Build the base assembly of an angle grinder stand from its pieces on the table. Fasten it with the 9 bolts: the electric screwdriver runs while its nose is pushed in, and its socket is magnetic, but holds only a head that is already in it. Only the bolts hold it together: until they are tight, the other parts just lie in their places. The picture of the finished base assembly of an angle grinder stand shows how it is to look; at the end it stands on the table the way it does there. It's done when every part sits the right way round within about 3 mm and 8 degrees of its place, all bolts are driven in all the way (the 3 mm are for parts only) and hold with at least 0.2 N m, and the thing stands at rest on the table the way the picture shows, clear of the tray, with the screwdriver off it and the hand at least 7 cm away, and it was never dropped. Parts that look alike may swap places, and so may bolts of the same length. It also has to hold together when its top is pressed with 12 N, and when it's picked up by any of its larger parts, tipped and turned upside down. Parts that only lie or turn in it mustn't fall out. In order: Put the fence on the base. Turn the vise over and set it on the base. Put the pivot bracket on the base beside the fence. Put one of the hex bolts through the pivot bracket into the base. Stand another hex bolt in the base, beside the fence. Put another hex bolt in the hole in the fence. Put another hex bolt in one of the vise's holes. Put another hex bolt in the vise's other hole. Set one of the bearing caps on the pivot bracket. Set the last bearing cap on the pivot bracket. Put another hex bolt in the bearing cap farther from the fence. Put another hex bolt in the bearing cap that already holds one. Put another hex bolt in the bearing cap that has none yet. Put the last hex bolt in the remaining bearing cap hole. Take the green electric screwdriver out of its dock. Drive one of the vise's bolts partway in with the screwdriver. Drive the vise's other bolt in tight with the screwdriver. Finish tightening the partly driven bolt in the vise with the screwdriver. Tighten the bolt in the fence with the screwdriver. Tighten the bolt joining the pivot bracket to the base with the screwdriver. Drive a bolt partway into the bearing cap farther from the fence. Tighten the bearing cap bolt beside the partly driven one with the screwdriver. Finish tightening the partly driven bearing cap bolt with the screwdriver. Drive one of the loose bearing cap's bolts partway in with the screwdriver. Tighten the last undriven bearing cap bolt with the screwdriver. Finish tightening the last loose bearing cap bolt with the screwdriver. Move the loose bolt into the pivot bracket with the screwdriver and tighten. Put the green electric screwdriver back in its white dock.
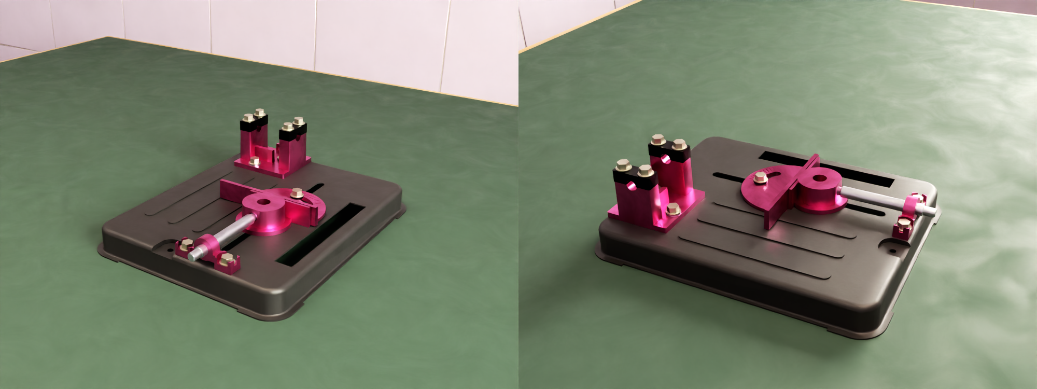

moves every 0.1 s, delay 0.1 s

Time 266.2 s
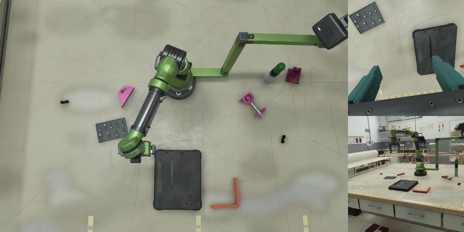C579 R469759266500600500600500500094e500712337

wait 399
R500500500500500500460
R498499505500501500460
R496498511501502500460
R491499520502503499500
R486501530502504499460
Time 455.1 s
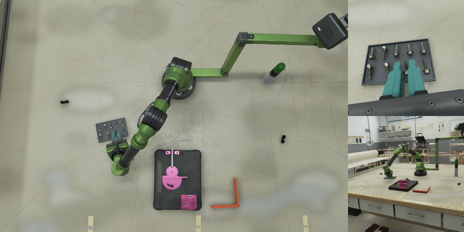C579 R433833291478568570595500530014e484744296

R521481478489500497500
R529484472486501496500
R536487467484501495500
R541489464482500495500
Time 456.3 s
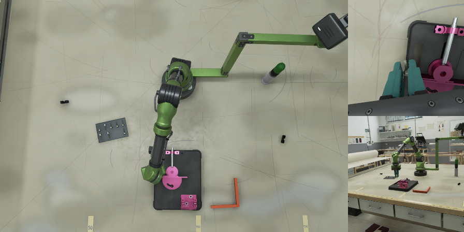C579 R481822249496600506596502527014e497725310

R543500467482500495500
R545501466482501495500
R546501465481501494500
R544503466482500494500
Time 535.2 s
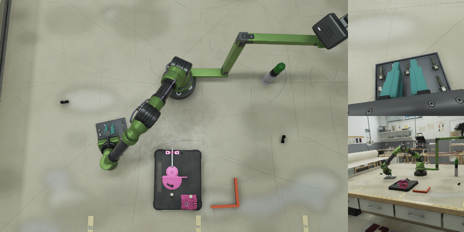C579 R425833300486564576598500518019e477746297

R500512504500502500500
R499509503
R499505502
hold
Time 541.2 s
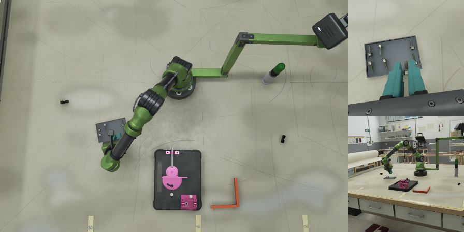C579 R438822286495585553597492522014e482732307

R541491458479497492500
R541493458479496492500
R540495460479495492500
R542498462479496493500
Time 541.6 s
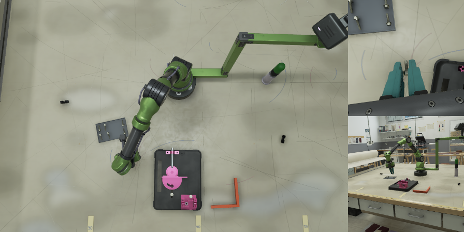C579 R459818265506598521594488532014e487724315

R544499462478496493500
R545501462478496494500
R544504463478496494500
R542506464479496494500
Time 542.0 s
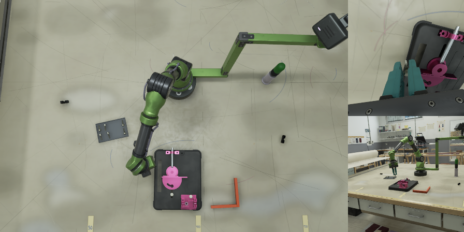C579 R478818248515598489590491542014e490721318

R539507466479496495500
R534510471482497496500
R525514479486498497500
R516515487490498498500
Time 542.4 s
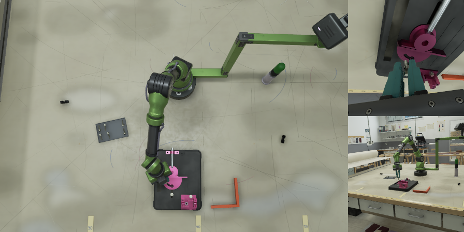C579 R493820235522591465588497548014e489722318

R509514494494499499500
R504510498
hold
hold
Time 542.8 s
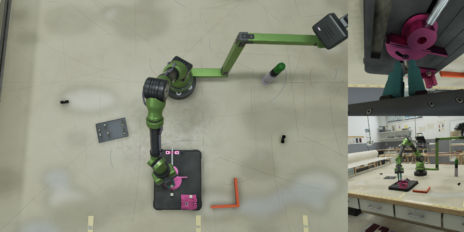C579 R498826232524587456587500549014e486725315

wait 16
R500501500
hold
R501502500
R501503500500500501500
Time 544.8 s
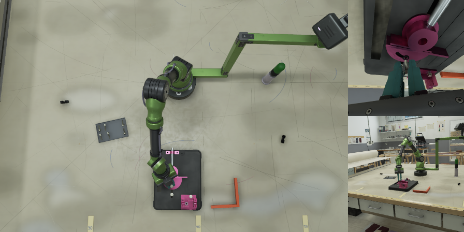C579 R498826232524587457587500549014e486725315

R501504500
R500504500
R500503500
R500503500
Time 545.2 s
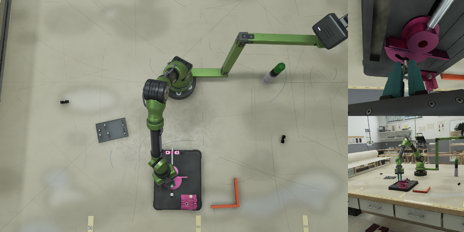C579 R498828232524587457587501549014e486725314

R500503500
R500503500
R500503500
R500503500
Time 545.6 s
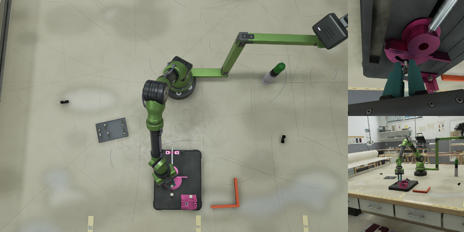C579 R498829232524587457587501549014e485726313

R500503500
R500502500
R500501500
R500501500
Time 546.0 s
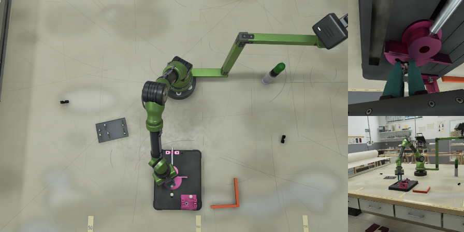C579 R498830232524587457587501549014e485727313

hold
hold
hold
hold
Re491502502
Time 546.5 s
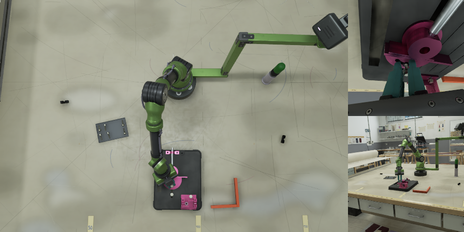C579 R498831232524587457587501549014e485727313

hold
hold
hold
hold
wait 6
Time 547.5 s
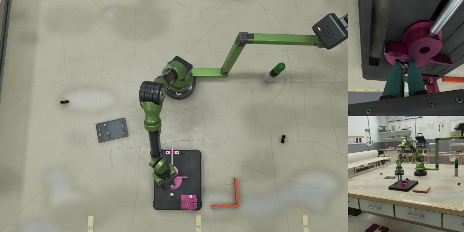C579 R498831232524587457587501549014e483727313

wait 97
R500500500500500500515
R500500500500500500505
hold
hold
hold
hold
hold
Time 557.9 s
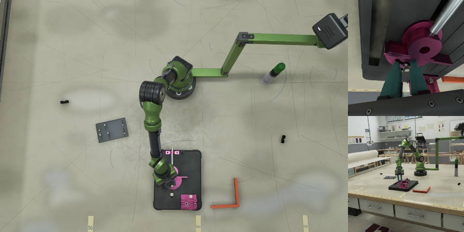C579 R498831232524587457587501549019e483727313

R499497501
R498492502501500500500
R494487508504500501500
R490483514507500502513
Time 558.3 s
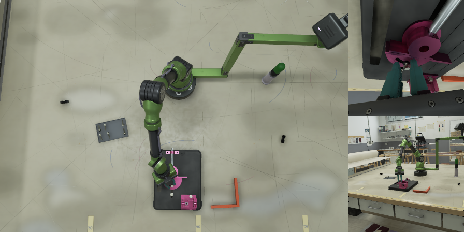C579 R498828233524588458587500549019e484725315

R482483522512501503500
R474485530516502503500
R468490536520502504500
R466495540523502505500
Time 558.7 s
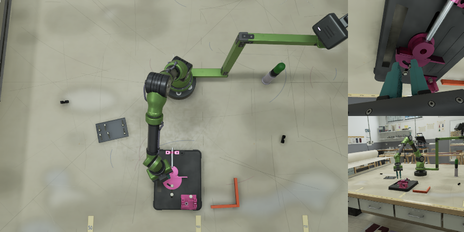C579 R488821244519595475588495547032e489721320

R463497540524503506500
R461499539524503507500
R462500540524502507500
R462501541524502507500
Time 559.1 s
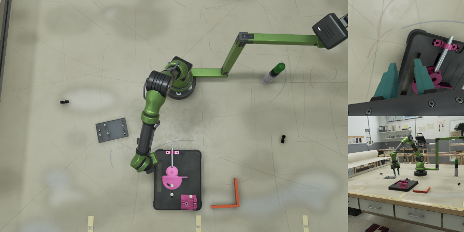C579 R472820261510599510591487540032e488722318

R463502540524502507500
R463502539524502508500
R462504540524502508500
R462506541523502508500
